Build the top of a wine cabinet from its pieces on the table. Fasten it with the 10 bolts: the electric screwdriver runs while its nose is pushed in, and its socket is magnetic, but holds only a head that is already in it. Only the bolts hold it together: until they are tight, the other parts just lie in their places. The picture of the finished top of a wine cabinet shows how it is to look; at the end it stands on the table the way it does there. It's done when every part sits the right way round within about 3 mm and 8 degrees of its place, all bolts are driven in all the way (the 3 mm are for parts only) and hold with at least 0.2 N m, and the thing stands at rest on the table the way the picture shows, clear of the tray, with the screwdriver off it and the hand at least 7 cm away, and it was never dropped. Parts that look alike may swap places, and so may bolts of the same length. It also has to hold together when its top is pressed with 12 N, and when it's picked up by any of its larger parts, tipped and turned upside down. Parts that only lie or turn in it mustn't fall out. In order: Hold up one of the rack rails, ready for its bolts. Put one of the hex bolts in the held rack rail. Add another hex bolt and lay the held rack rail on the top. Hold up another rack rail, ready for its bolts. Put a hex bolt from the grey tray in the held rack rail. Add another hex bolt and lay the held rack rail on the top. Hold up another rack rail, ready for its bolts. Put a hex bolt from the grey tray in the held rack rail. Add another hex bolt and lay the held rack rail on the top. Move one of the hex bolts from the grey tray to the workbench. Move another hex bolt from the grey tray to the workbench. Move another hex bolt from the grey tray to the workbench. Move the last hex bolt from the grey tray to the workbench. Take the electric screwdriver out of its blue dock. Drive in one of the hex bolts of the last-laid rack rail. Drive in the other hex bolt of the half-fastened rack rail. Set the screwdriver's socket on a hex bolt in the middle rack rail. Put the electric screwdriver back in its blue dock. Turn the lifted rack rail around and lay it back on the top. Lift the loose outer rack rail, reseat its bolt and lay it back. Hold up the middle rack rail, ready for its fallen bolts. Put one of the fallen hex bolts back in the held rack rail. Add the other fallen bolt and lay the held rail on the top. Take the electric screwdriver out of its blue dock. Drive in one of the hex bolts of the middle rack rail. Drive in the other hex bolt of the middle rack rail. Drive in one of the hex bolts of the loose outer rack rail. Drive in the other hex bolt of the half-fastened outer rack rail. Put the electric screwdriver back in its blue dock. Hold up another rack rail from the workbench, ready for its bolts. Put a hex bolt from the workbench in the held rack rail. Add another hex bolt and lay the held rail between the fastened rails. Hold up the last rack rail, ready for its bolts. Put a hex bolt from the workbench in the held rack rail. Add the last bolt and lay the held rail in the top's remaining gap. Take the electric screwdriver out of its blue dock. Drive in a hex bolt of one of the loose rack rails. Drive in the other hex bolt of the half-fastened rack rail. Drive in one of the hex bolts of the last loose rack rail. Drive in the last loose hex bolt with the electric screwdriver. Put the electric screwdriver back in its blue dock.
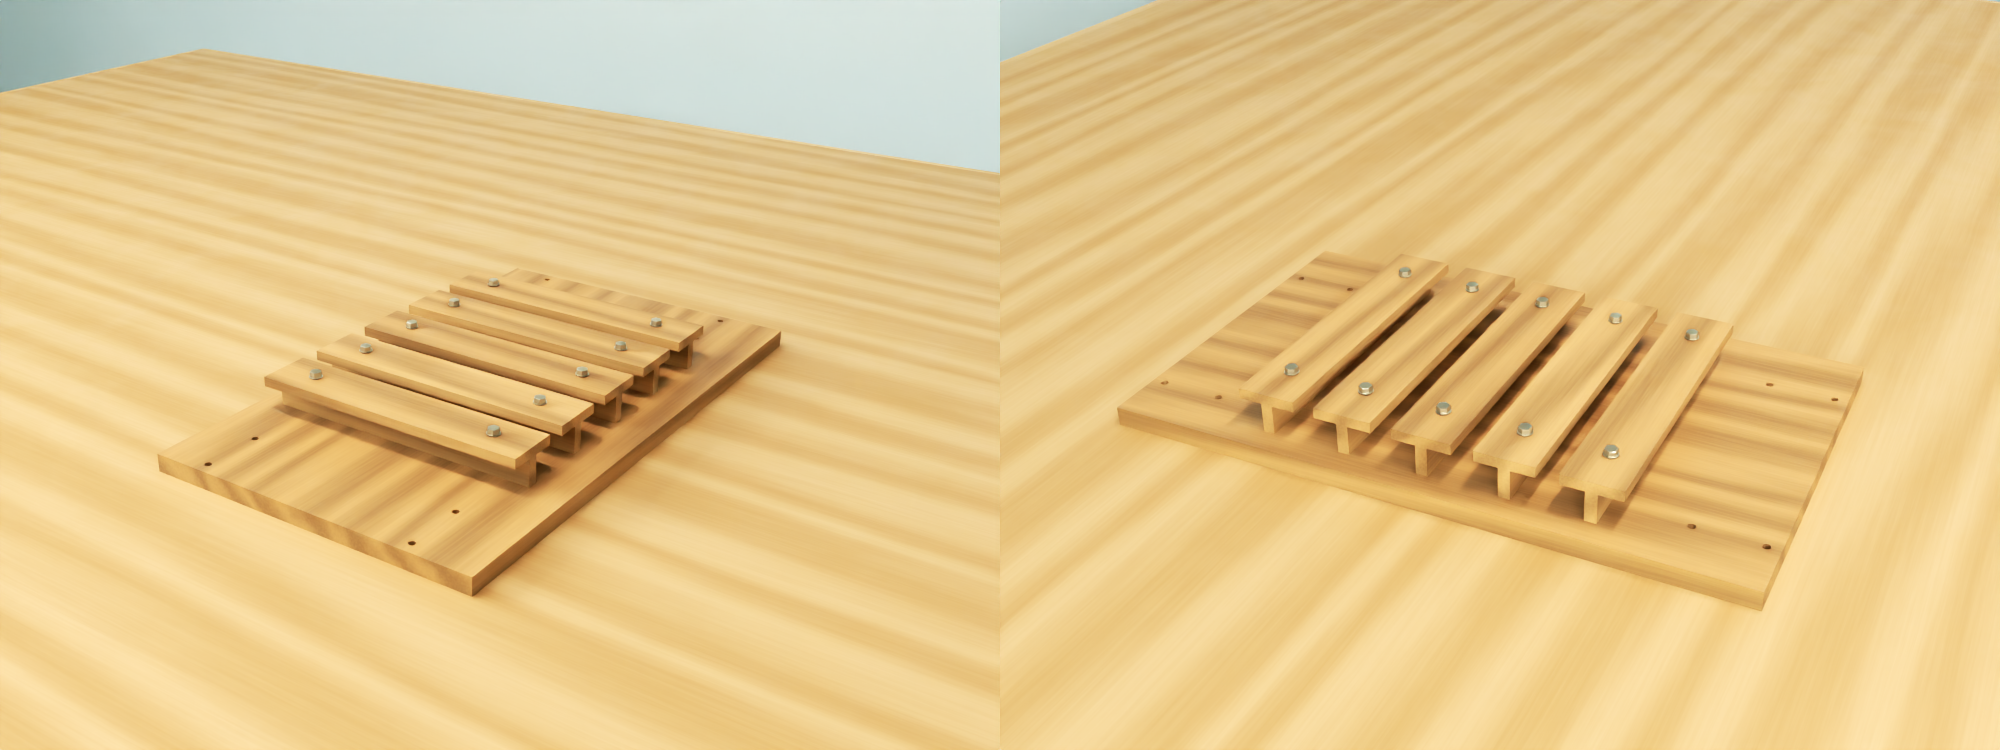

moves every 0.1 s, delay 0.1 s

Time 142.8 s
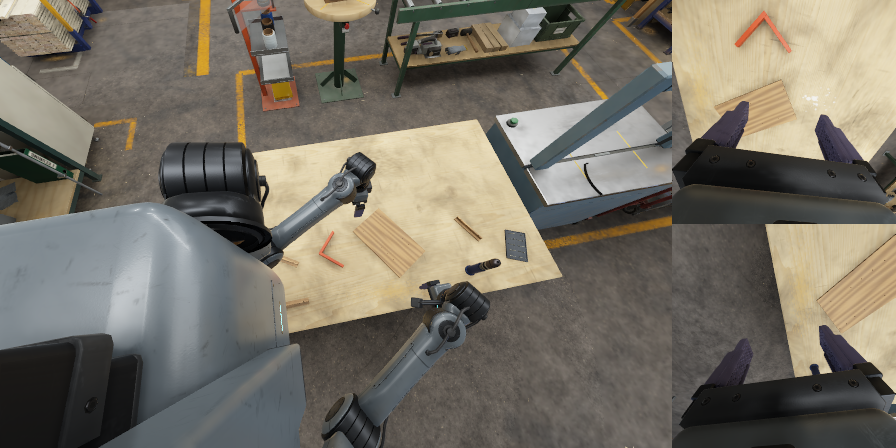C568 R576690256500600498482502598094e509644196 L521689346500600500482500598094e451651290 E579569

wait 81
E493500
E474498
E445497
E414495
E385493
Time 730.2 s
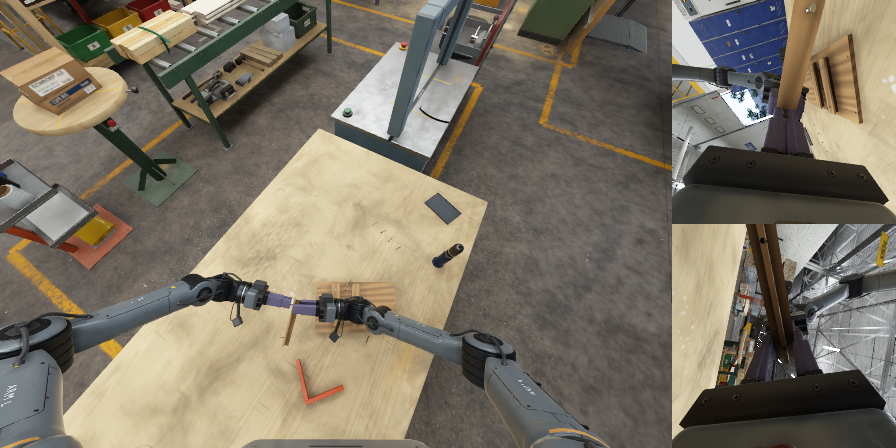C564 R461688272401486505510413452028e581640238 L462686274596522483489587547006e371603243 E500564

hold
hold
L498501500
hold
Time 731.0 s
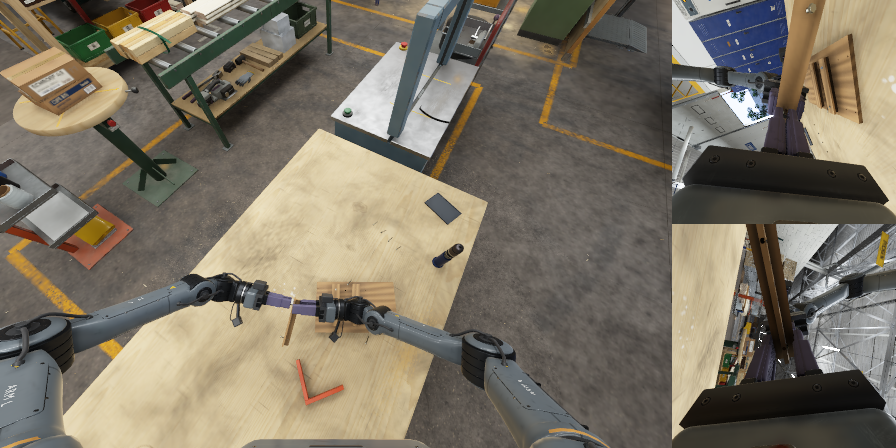C564 R461688272401486505510413453028e581640238 L462686274596521483489588547006e371603243 E500564

hold
hold
hold
L498501500
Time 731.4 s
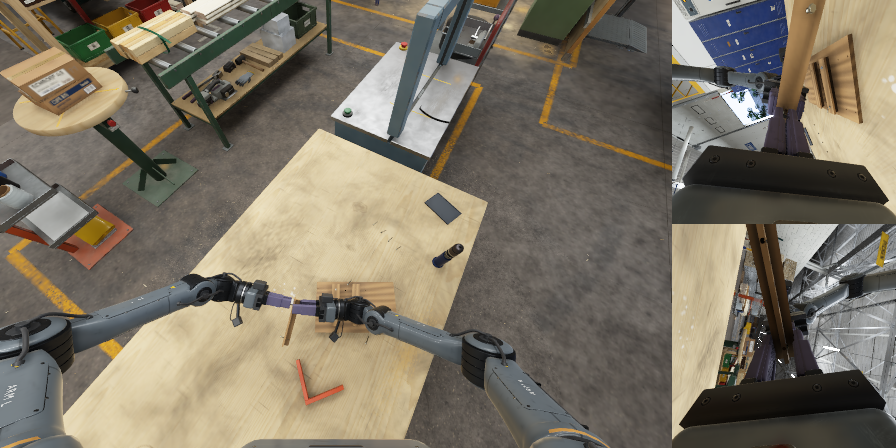C564 R461688272401486505510413452028e581640238 L462686274596521483489587547006e371603243 E500564

hold
hold
L498501500
hold
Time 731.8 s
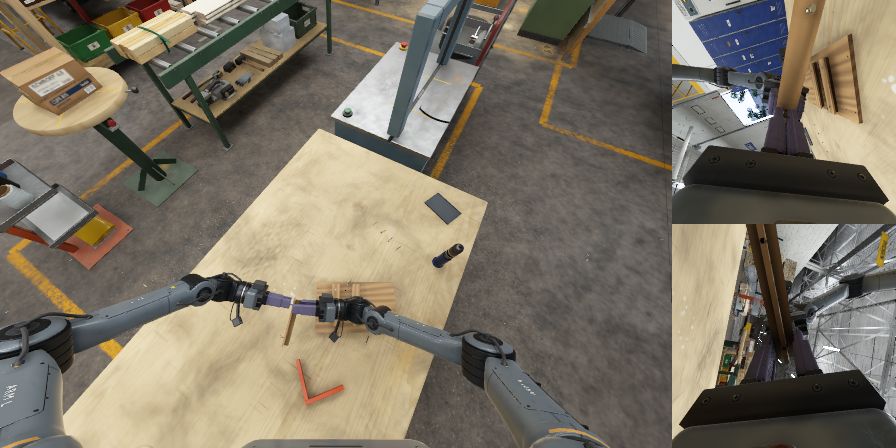C564 R461688272401486505510413452028e581640238 L462686274596521483489588547006e371603243 E500564

hold
L498501500
hold
hold
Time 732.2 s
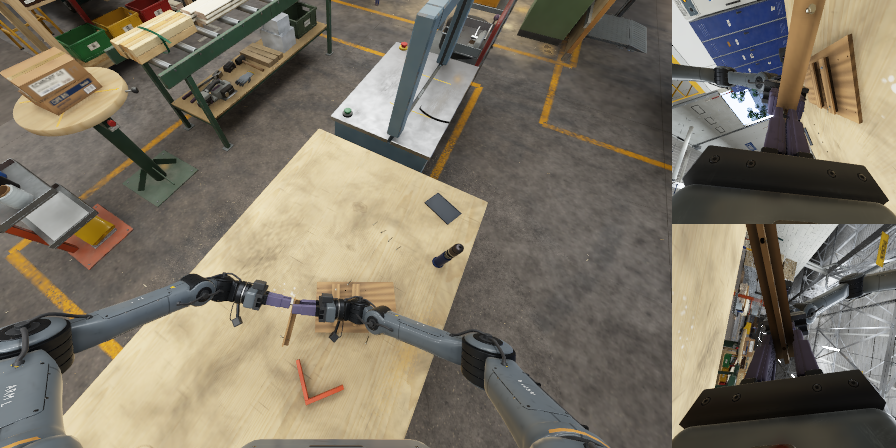C564 R461688272401486505510413452028e581640238 L462686274596521483489588547006e371603243 E500564

hold
hold
L498500501
hold
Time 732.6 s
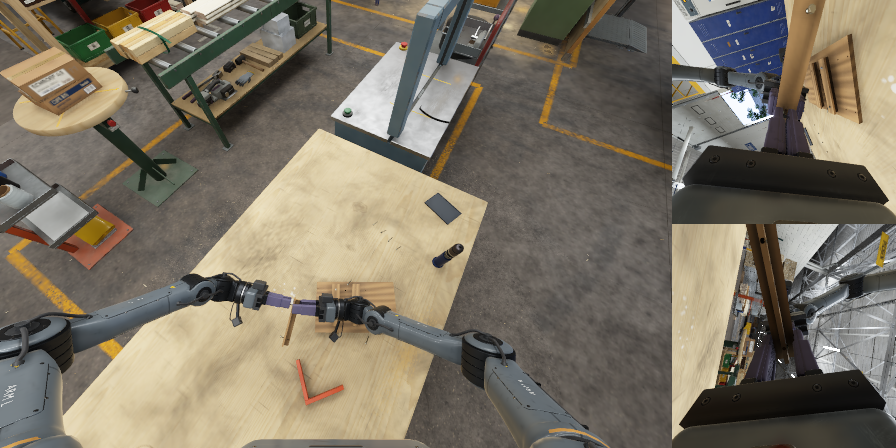C564 R461688272401486505510413453028e581640238 L462686274596521483489587547006e371603243 E500564

hold
hold
L497501500
hold
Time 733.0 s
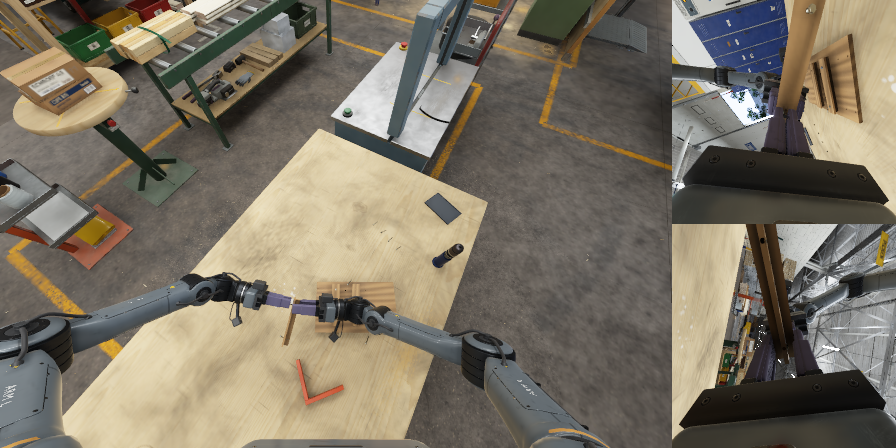C564 R461688272401485505511413452028e581640238 L462686274596521483489588547006e371603243 E500564

hold
hold
hold
hold
